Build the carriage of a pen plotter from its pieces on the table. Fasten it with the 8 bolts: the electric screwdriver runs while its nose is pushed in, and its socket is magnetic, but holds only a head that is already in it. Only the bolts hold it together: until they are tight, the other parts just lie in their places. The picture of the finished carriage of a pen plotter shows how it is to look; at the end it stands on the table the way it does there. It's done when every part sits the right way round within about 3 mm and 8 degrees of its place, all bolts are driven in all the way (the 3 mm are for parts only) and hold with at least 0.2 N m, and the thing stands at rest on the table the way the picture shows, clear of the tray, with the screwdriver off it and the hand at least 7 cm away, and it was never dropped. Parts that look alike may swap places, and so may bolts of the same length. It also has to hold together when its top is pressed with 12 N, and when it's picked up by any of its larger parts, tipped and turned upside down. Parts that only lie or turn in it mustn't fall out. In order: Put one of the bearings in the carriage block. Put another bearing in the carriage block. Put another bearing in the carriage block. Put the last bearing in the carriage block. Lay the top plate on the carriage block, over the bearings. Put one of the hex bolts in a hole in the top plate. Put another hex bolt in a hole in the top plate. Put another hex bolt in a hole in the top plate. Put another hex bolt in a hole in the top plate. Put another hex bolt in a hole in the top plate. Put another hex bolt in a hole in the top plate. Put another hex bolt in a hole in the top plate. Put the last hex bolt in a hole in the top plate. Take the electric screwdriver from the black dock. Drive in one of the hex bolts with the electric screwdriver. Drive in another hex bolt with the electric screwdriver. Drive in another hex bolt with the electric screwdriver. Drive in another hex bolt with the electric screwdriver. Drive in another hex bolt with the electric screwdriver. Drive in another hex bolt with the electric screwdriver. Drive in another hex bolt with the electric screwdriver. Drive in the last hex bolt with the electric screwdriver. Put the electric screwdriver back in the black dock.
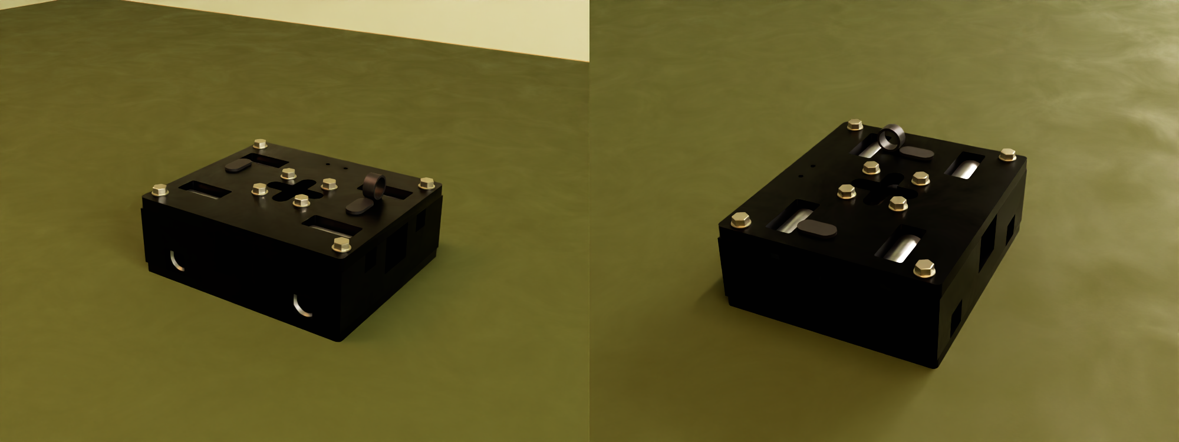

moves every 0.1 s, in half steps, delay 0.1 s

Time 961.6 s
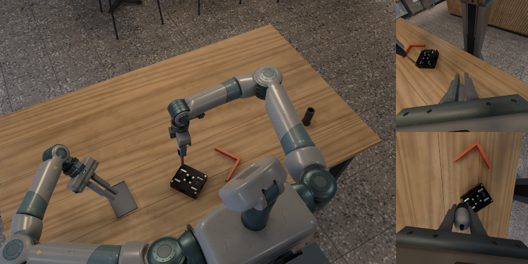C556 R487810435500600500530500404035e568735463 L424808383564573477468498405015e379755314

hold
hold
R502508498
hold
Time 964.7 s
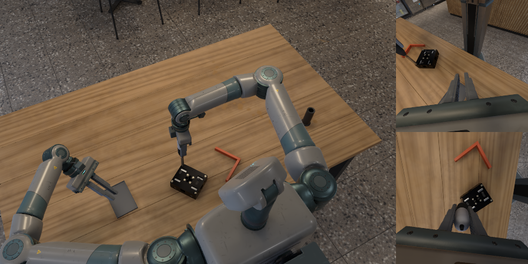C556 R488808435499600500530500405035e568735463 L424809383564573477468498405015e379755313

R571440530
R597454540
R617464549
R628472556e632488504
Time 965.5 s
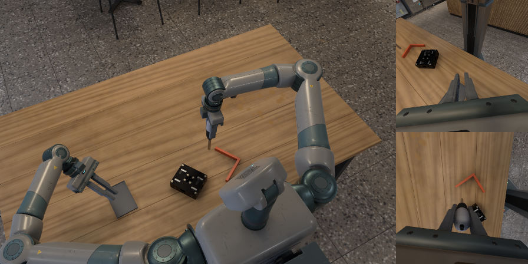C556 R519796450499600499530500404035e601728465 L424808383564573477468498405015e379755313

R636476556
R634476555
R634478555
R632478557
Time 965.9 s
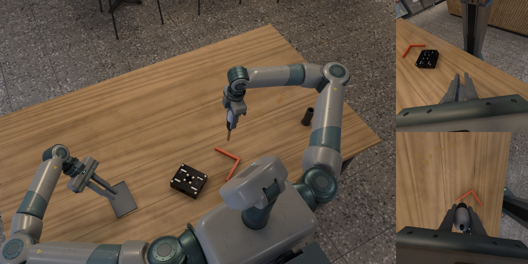C556 R541792459499600499530500404035e624728460 L424808383564573477468498405015e379754313

R630476557e610500449
R630478557
R632480555
R632484555
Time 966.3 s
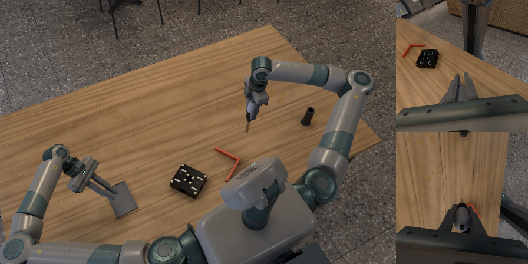C556 R562789469499600499530499404035e643729452 L425808383564573477468498405015e379754313

R633488553
R634490555e577508444
R632492555
R632492555
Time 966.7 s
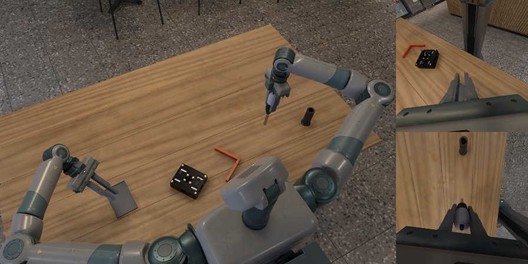C556 R583787478499600499530499404035e658731443 L425808383564573477468498405015e379754313

R633494553
R634492555
R631492553
R631492553
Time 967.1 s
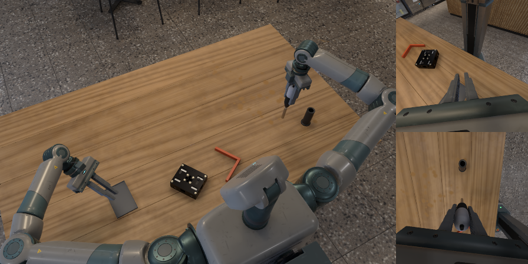C556 R604787487499600499530499404035e668732434 L425808383564573477468498405015e379754314

R631492553
R629492553
R625492554
R610500548
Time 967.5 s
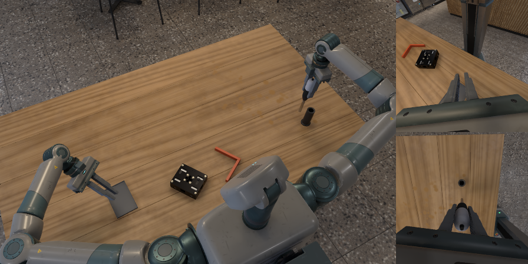C556 R626786496499600499530499404035e674734428 L425808383564573477468498405015e379754314

R589508541
R559516528
R533522515
R513520506
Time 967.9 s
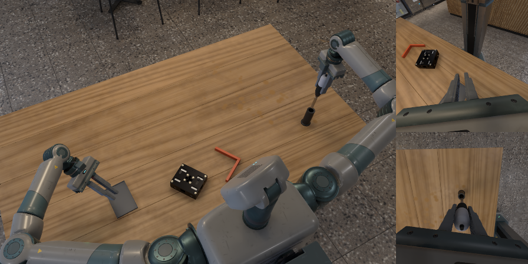C556 R640788503499600499529499404035e675735427 L425808383564573477468498405015e379754314

R504514501
R500506498
hold
hold
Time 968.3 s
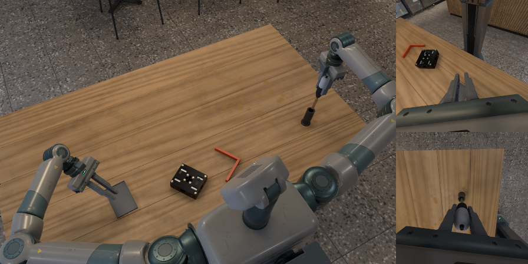C556 R641791504500600499530499404035e675735426 L425808383564573477468498405015e379754314

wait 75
R500496498
R498502498
R497512496
R497530496
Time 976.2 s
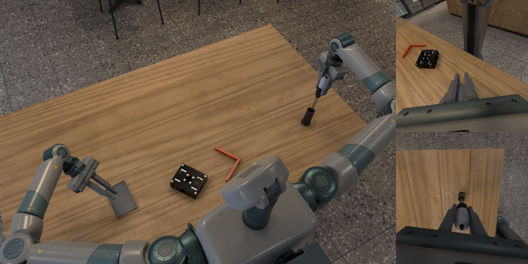C556 R641792504499600499530499404035e675735426 L425808383564573477468498405015e379754314

R498550498502500500500
R498570498
R500582498
R501588496e498510502
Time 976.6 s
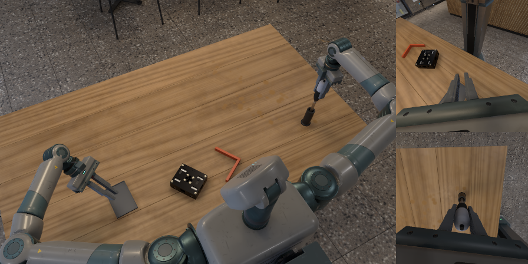C556 R640799504500600499530500404035e675737426 L425808383564573477468498405015e379754314

R501584496 Le501506504
R499572496e495508505
R499556496 Le501508504
R498534498e495500507
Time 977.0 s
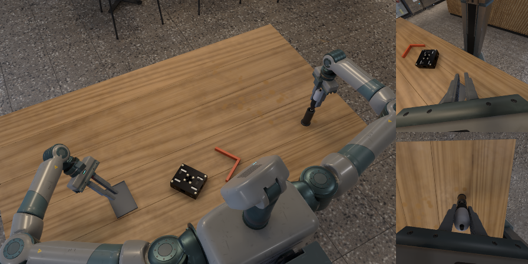C556 R641814504500600500530500404035e676739426 L425808383564573477468498405015e379754314

R500518498
R498504498
hold
hold
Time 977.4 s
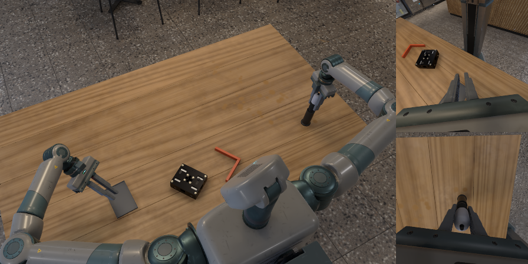C556 R640819504500600500530500404035e675739426 L425808383564573477468498405015e379754314

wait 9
R500498498500500500521
hold
hold
hold
hold
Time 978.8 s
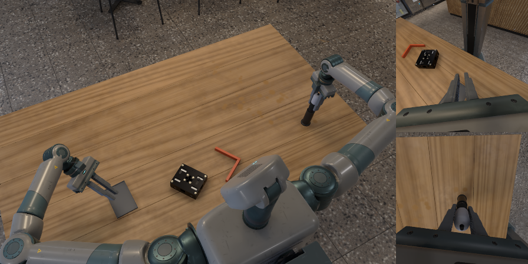C556 R640819504500600500530500404049e675739426 L425808383564573477468498405015e379754314

hold
R500496498
R502488498
R502476498
R501456496
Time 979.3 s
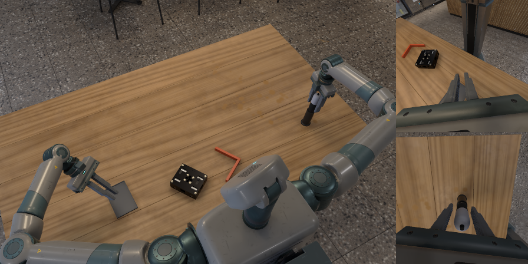C556 R640819504500600500530500404056e675739426 L425808383564573477468498405015e379754314

R499440496
R500424498
R502416498
R500408498
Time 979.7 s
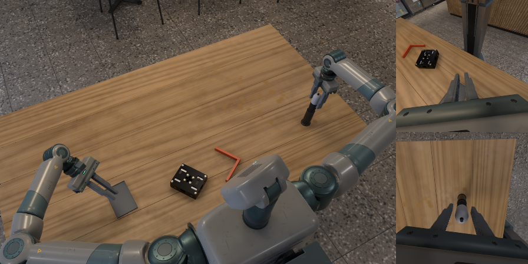C556 R640811504500600500530500404056e676738426 L425808383564573477468498405015e379754314

R499410496
R498416498
R500430498
R500446498
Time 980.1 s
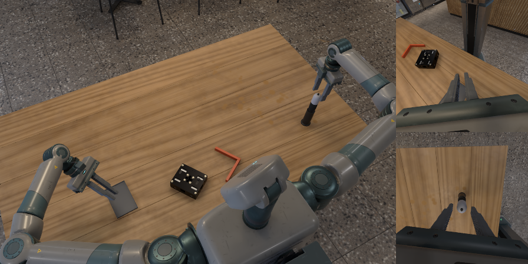C556 R640797504499600500530500404056e676736426 L425808383564573477468498405015e379754314

R500464498
R500478498
hold
hold
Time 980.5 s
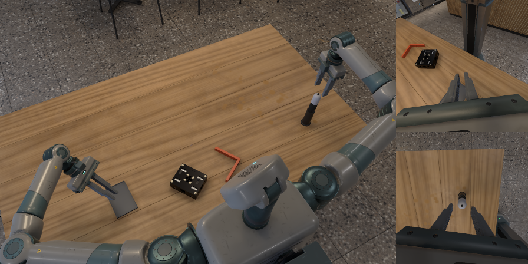C556 R640790504499600500530500404056e675735426 L425808383564573477468498405015e379754314

hold
hold
hold
hold
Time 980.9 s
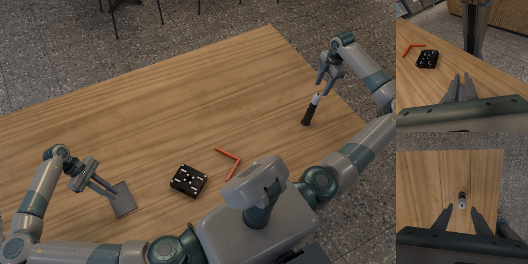C556 R640790504500600500530500404056e675735427 L425808383564573477468498405015e379754314

hold
hold
hold
hold
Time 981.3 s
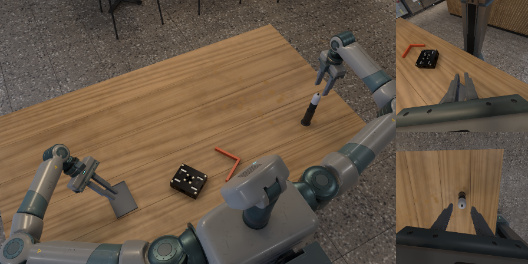C556 R640790504500600500530500404056e675735427 L425808383564573477468498405015e379754314

done
